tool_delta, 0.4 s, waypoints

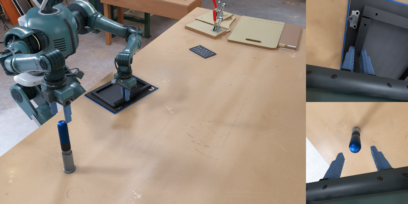R -299 723 944, 0 100 0, 78 0 -63, 62. L -115 961 1402, 1 100 0, -73 0 68, 14. Base. Camera 991, 1 58 82, 100 -2 0

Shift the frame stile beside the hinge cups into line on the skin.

R500500500 L496501502500500499486 B500500500
